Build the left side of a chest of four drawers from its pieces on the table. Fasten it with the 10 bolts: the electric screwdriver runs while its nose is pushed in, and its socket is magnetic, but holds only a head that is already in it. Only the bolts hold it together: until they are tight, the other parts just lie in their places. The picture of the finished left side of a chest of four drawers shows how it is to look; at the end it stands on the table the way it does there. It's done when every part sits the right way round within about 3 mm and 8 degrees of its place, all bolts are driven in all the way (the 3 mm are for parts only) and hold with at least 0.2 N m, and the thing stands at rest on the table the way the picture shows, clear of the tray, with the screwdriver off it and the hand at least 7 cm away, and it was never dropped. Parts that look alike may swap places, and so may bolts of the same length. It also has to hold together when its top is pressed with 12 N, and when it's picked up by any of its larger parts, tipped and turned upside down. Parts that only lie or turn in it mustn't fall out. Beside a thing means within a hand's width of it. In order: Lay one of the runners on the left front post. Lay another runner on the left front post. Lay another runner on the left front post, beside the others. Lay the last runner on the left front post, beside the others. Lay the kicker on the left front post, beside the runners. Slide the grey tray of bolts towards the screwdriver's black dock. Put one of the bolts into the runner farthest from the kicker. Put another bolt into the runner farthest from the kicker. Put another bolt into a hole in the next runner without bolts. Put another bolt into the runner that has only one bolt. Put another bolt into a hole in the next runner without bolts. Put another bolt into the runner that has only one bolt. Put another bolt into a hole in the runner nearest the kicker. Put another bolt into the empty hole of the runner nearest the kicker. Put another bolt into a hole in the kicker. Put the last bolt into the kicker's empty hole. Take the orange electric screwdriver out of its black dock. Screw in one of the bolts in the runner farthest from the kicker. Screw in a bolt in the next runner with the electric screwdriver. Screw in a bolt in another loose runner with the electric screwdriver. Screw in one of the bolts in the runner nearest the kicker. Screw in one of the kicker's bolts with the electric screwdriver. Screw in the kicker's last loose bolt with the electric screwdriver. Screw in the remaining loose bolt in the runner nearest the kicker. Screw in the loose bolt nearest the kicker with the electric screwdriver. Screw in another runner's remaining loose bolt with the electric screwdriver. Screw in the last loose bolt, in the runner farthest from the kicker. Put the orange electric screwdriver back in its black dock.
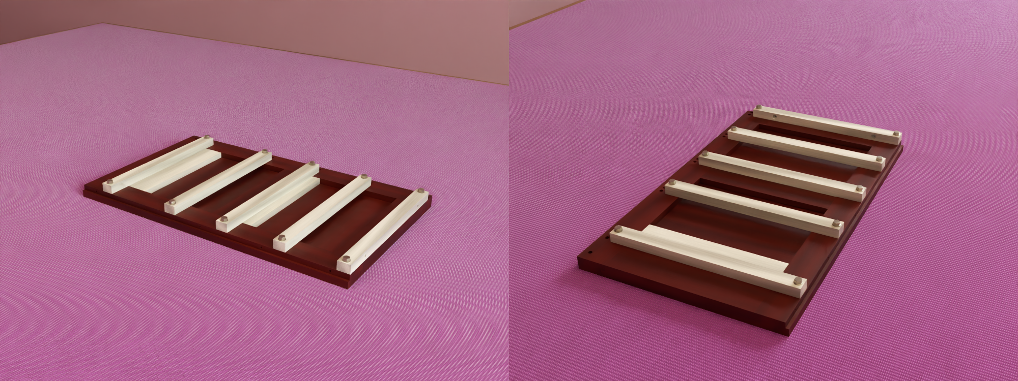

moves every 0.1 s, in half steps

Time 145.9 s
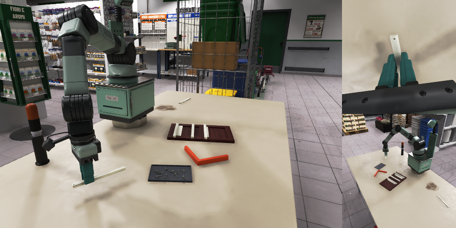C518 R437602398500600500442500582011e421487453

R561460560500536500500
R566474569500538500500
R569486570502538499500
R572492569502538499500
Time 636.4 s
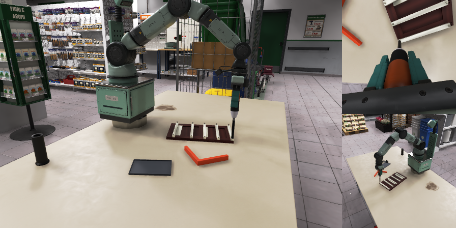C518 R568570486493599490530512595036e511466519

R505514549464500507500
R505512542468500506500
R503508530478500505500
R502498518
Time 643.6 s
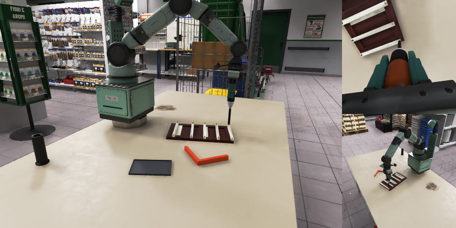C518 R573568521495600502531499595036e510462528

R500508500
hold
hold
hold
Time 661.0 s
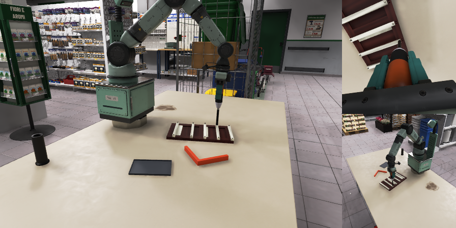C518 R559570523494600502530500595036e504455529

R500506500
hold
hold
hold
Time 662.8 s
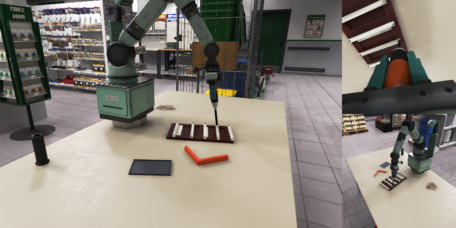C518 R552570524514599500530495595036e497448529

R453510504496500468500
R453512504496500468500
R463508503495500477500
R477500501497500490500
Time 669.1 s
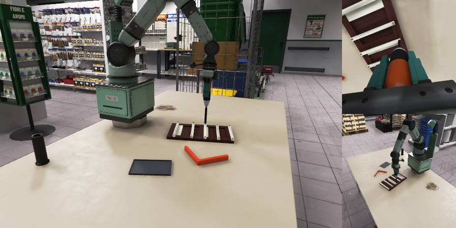C518 R544568525495600503531499595036e495446530

R500504500
R500506500
hold
hold
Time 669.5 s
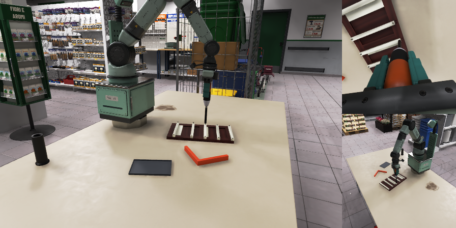C518 R544568525495600502531499595036e495446530

R500504500
R500504500
R500506500
hold
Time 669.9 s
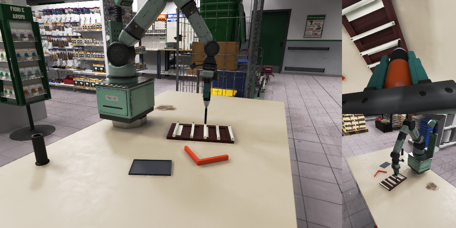C518 R544569525495600502531499595036e496447530

hold
hold
R499506498
hold
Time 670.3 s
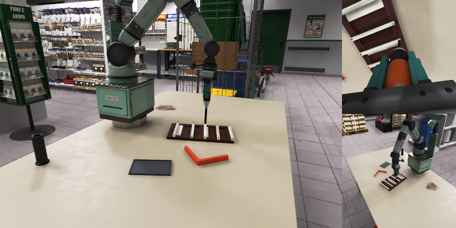C518 R544569525495600502531499595036e496447530

hold
hold
R500506500
hold
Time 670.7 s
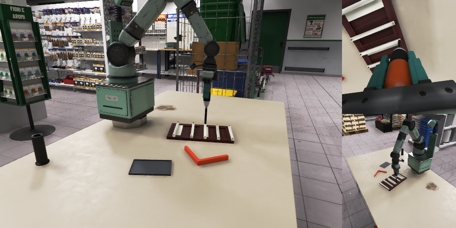C518 R544569525495600503531499595036e496447530

hold
hold
R500506500
hold
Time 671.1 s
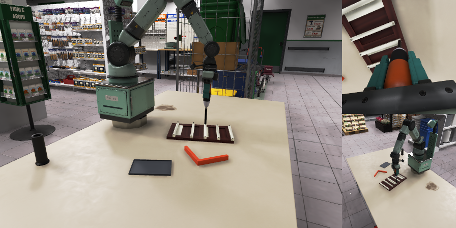C518 R544569525495600503531499595036e496447530

hold
hold
R500506500
hold
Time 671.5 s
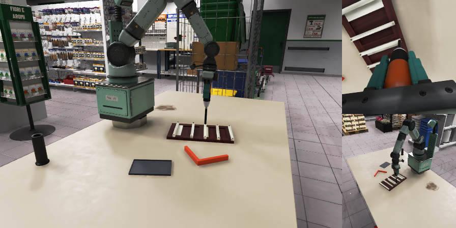C518 R544569525495600502531499595036e496447530

hold
R500506500
hold
hold
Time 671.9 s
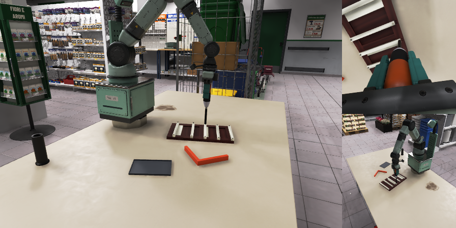C518 R544570525495600502531499595036e496447530

hold
hold
R500506500
hold
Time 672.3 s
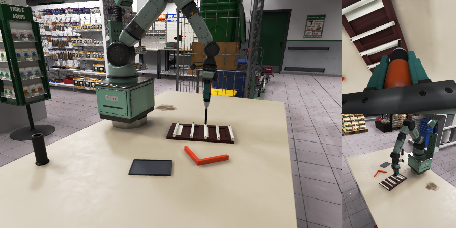C518 R544570525495600502531499595036e496447530

hold
R499506498
hold
R500506500
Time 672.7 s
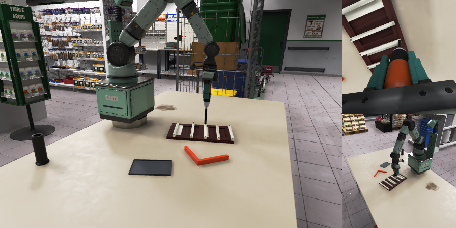C518 R544570525495600503531499595036e496447530

hold
R500506500
hold
hold
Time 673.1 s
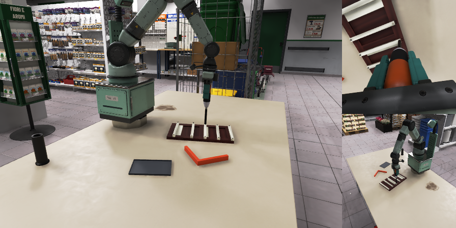C518 R544570525495600503531499595036e496447530

R500508500
hold
hold
hold
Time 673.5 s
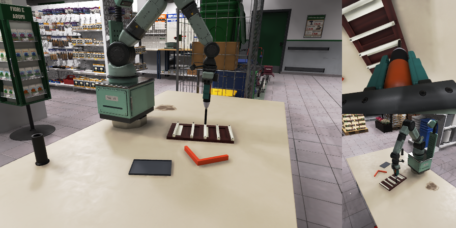C518 R544570525495600502531499595036e497448530

hold
hold
hold
hold
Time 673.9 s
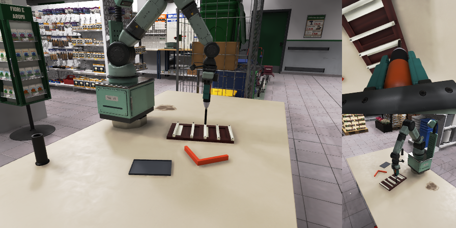C518 R544570525495600502531499595036e497448530

hold
hold
hold
R500506500
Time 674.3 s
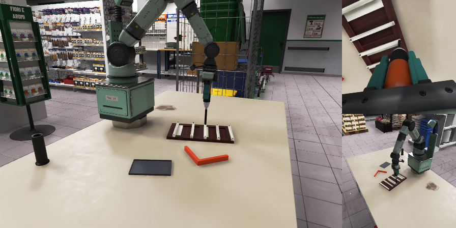C518 R544570525495600502531499595036e497448530

hold
R499506498
hold
hold
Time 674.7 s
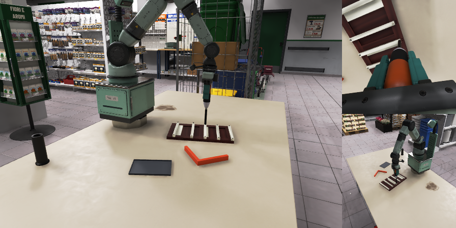C518 R544570525495600503531499595036e497448530

R500506500
hold
hold
hold
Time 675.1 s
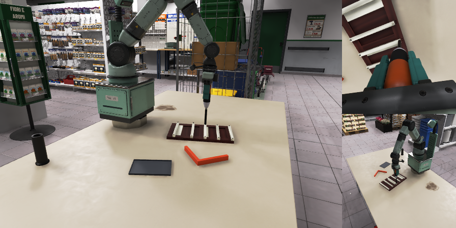C518 R544570525495600502531499595036e497448530

hold
hold
R499506498
R492504488509500495500
R483500474520500490500
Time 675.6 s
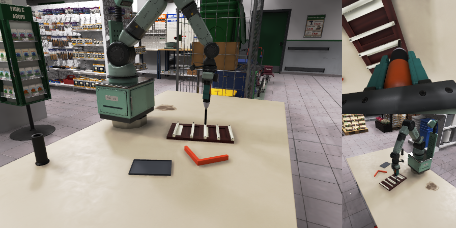C518 R543570524496600505530497595036e496447528

R478502463527500485500
R477506461529500485500
R478510457531500486500
R480512458531500486500
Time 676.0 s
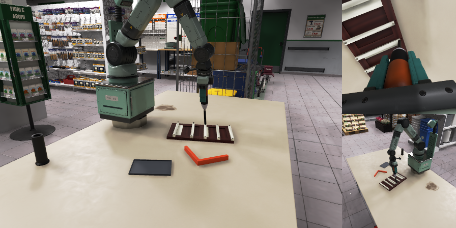C518 R539571516508596527528472592036e488448506

R483508468524500488500
R490500482511500494500
R496480508491500505500
R497464530476500512500
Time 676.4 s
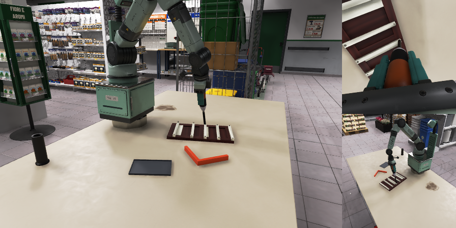C518 R536571513512593535528463589036e483449497

R491458545467500515500
R484464549466500517500
R477476547466500517500
R475488548468500517500
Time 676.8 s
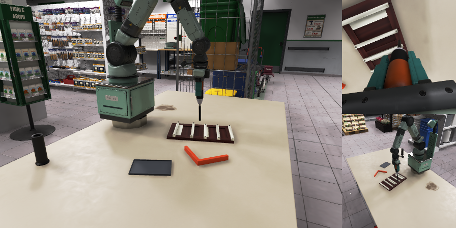C518 R533564523500599512530489595036e485440522

R477496533478500511500
R481500514
R488500502
hold
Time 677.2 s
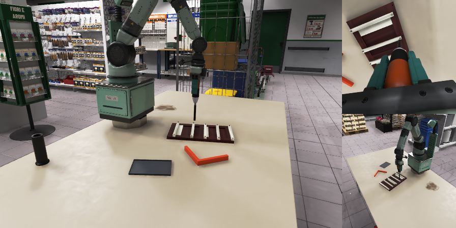C518 R529564527495600502531499595036e485439530

hold
hold
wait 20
R498502501
R495510504
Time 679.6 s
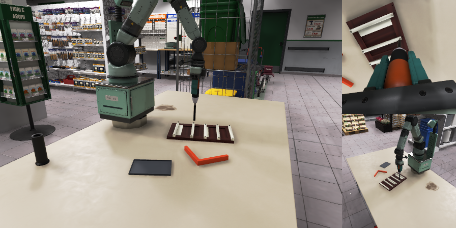C518 R529565527495600502531499595036e485439530

R494514506
R495510506
R499504503
R500502500
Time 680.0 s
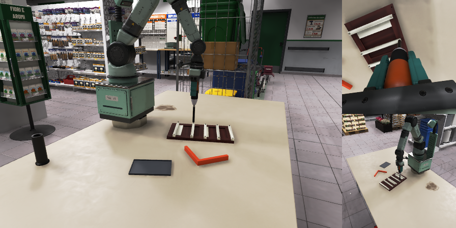C518 R528567528495600502531499595036e487440530

hold
R500502500
R500502500
R500504500
R500502500
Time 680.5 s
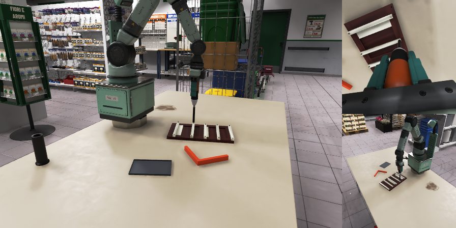C518 R528568528495600502531499595036e487440530

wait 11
R500504500
hold
R500506500
hold
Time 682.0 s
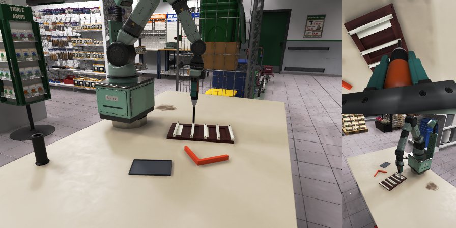C518 R528568528495600502531499595036e487441530

hold
R500504500
R500506500
hold
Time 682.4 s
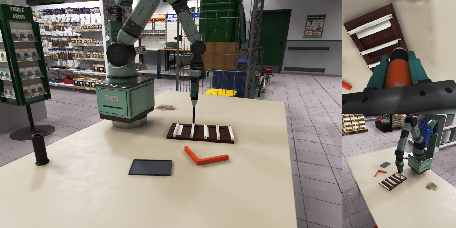C518 R528568528495600503531499595036e488441530

R500506500
hold
hold
hold
